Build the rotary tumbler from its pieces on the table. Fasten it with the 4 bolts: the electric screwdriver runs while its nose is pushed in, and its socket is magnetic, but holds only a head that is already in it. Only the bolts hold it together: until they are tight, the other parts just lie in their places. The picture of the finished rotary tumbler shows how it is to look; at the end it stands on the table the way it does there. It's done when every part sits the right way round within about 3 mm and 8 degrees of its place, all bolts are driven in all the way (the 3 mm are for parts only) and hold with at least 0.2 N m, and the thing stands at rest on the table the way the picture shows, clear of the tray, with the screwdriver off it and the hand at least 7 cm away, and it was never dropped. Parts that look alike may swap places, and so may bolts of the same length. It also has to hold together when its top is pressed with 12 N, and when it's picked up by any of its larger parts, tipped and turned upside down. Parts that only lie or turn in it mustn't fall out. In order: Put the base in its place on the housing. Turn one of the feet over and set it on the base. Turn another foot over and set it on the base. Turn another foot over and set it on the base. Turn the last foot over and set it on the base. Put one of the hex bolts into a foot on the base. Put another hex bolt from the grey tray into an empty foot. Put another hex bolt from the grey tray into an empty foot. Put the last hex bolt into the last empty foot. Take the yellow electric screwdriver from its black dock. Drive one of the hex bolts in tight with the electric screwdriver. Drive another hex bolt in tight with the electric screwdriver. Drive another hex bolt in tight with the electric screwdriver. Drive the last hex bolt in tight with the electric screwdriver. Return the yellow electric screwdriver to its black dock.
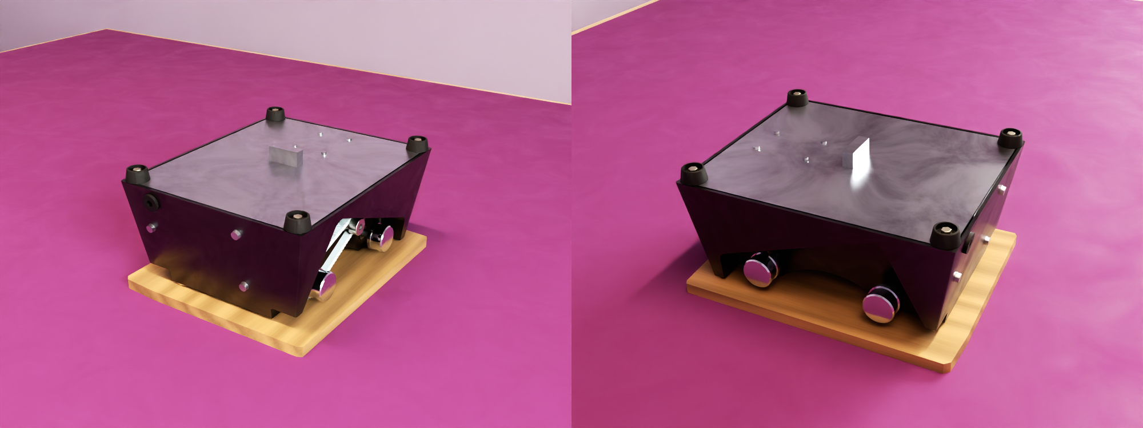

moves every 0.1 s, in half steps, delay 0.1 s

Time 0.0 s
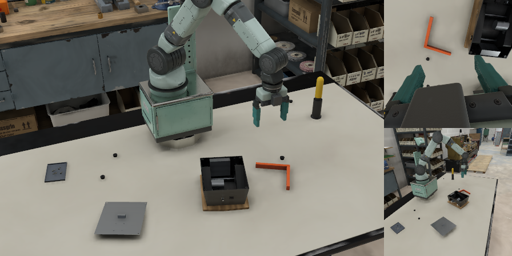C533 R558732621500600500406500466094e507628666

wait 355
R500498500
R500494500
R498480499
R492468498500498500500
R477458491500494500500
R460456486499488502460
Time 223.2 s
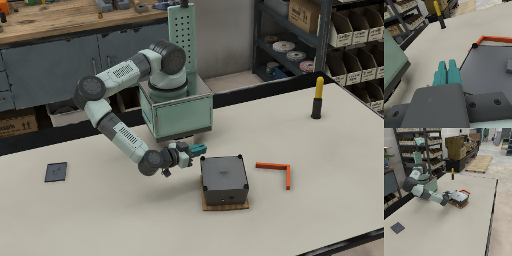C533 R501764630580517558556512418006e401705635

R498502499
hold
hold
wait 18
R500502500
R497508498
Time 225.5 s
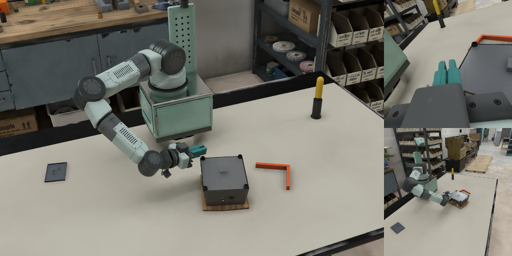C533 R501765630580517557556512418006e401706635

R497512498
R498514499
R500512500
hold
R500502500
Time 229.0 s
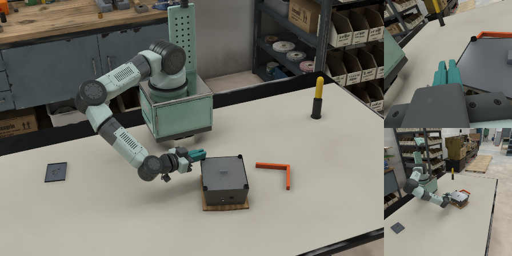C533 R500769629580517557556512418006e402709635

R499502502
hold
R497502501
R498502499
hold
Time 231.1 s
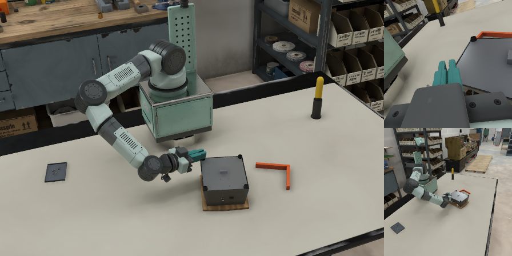C533 R500769629580517557556512418006e401709635

R495504501
R493502500
R492502498
hold
R496504495
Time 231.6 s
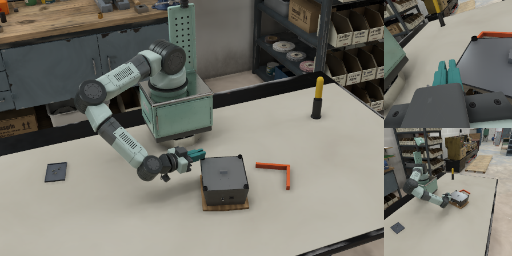C533 R499769629580516557556512418006e401709635

R499502495
hold
R500502496
R501502498
R502502501
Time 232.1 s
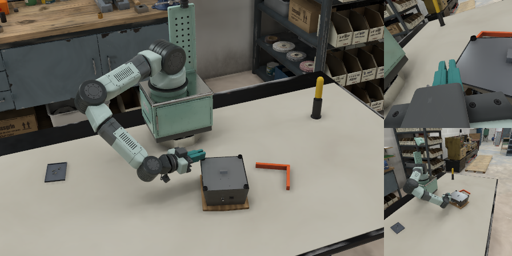C533 R499769629580516558556512418006e401709635

R501502503
R500502504
hold
R497502501
hold
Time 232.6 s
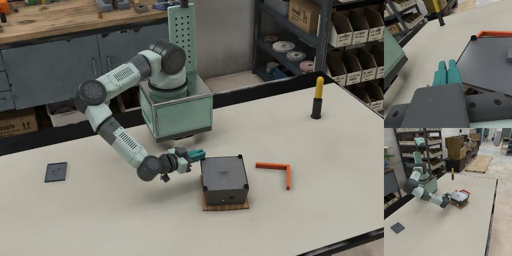C533 R499769629580517557556512418006e401709635

R497502498
hold
R498502496
R500502496
R501502498
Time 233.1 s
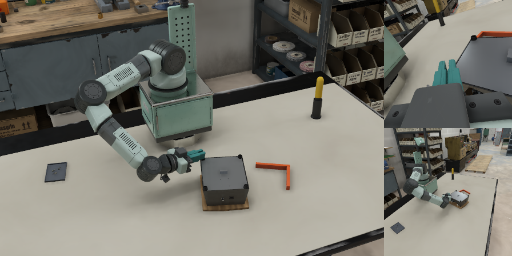C533 R499769629580516558556512418006e401710635

hold
R502502501
hold
R499502502
hold
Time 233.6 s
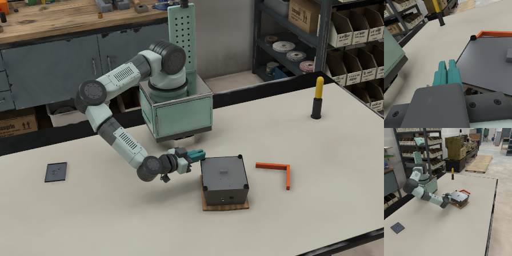C533 R499769629580517557556512418006e401709635

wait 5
R500502500
hold
R501502498
hold
R503502499
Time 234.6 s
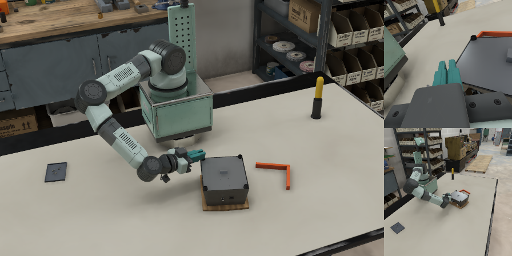C533 R499769629580517558556512418006e401709635

R503502502
hold
R501502503
R499502502
R497500501
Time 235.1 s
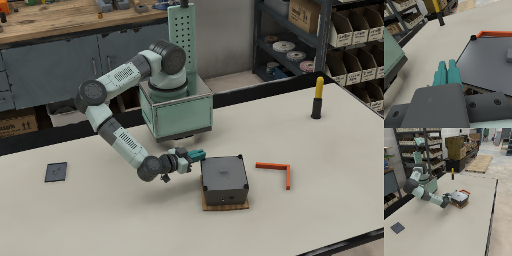C533 R499769629580517557556512418006e401709635

hold
R498502499
hold
R501502498
hold
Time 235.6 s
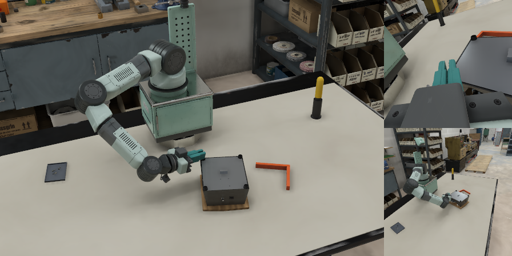C533 R499769629580517558556512418006e401710635

hold
R500502500
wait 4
R500502500500500500506
hold
hold
hold
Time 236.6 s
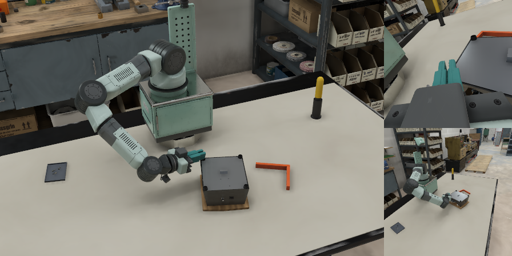C533 R499769629580516558556512418012e401710635

hold
hold
hold
hold
hold
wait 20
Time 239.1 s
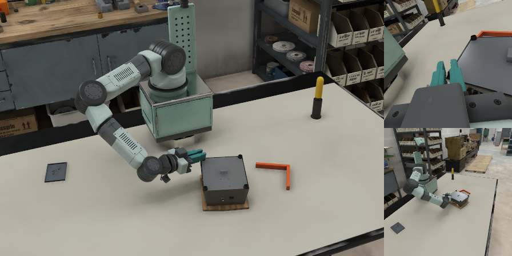C533 R499770629580516558556512418012e401710635

hold
hold
hold
hold
hold
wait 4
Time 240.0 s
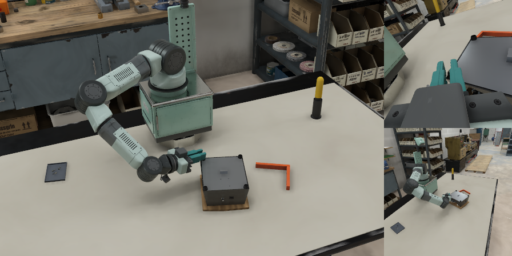C533 R499770629580516558556512418012e401710635

hold
hold
hold
hold
hold
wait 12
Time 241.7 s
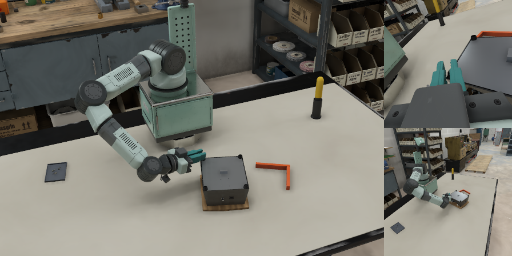C533 R499770629580516558556512418012e401710635

hold
hold
hold
hold
hold
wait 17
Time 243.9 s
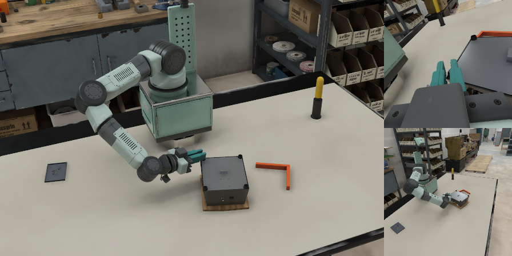C533 R499770629580516558556512418012e401710635

hold
hold
hold
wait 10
R501498498
R501496498
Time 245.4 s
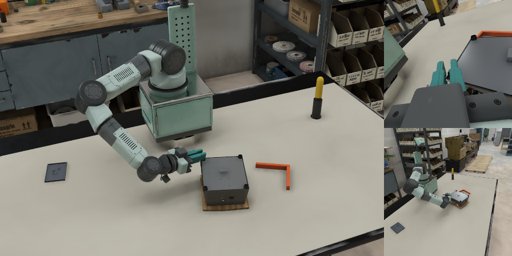C533 R499770629580516558556512418012e401710635

hold
hold
hold
hold
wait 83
R502500501497500498500
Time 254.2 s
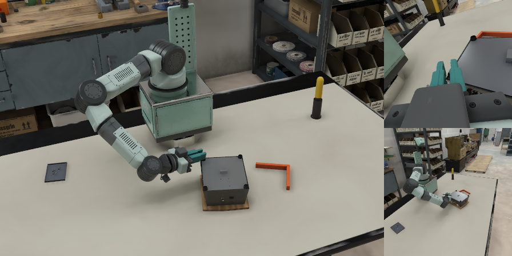C533 R499769629580517557556512418012e401709635

R502500501491498495500
R502500501488498493500
R503500499487498490500
R503500499491498492500
hold
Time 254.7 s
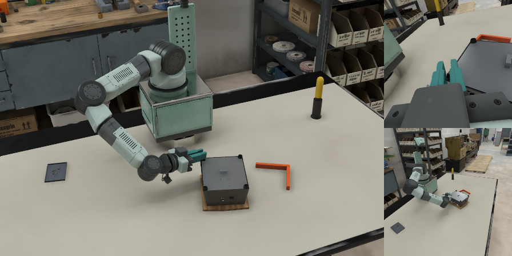C533 R500769629580517557558502418012e401711636

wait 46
R500500500500500500497
hold
hold
R500500500500500500497
hold
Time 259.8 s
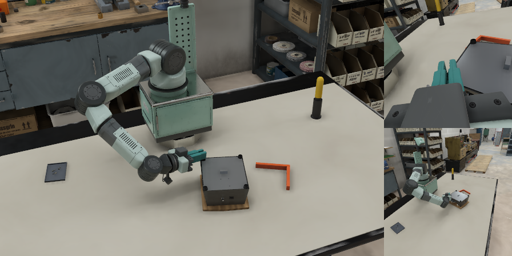C533 R500769629580517557558501419008e401711636

hold
hold
R500500500500500500497
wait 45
R500498500
R500496500
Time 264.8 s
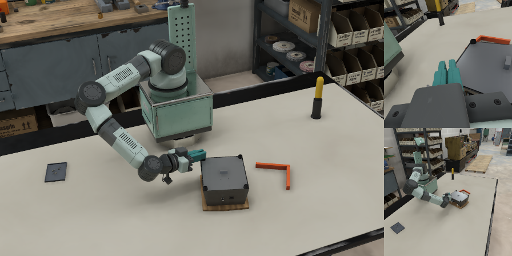C533 R500769629580517557558501419006e401711636

R500496500
R497498501
hold
R496500502
hold
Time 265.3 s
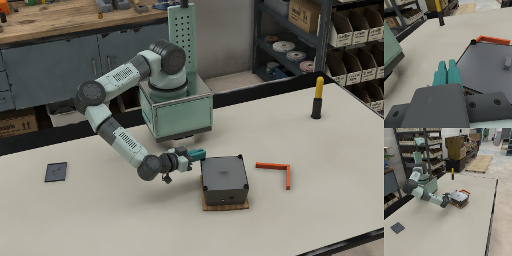C533 R500768629580517557558500419006e400711636

hold
hold
R500500500
hold
hold
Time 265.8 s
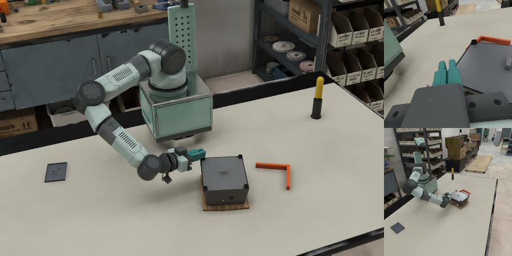C533 R500768629580517557558500419006e400711636

hold
hold
hold
hold
hold
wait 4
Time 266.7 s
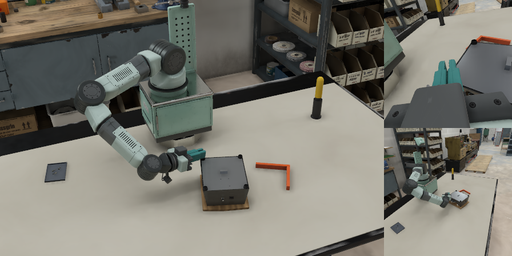C533 R500768629580517557558501419006e400711636

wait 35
R500502500
hold
R499502502
R499502502
R497502501
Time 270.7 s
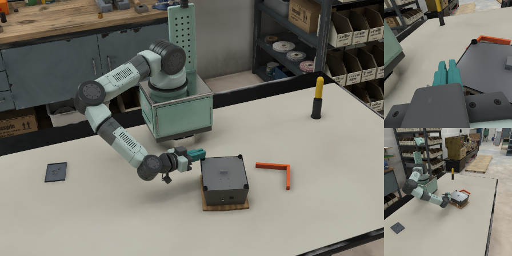C533 R500769629580517557558500419006e400711636

hold
R498502499
hold
R499502497
hold
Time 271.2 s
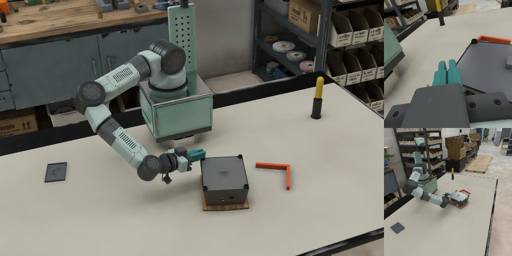C533 R499769629580517557558500419006e400711636

R501502498
R500500500
R499500502
hold
R499502502
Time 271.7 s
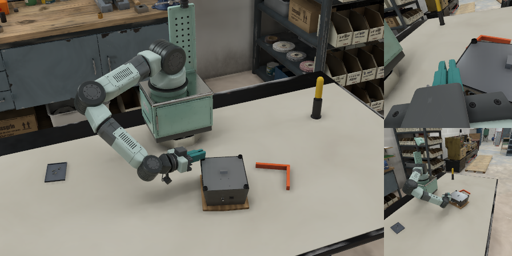C533 R499769629580517557558501419006e400711636

R498502499
R498502499
R499502497
hold
R501502498
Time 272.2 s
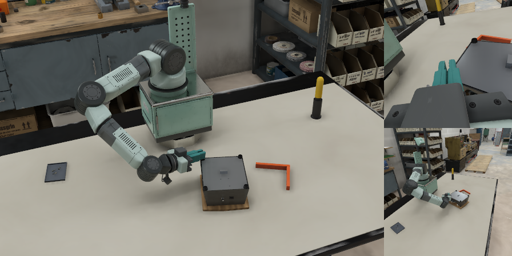C533 R499770629580517557558501419006e400712636

hold
R502502501
hold
hold
R500500500
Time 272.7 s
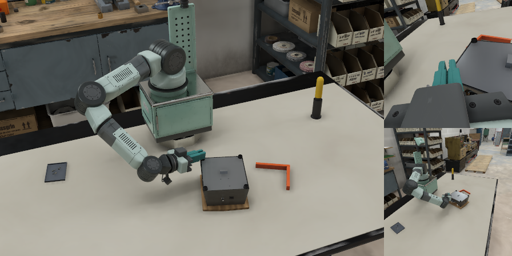C533 R499770629580517557558501419006e400712636

hold
R500502500
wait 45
R500502500499500502506
hold
hold
hold
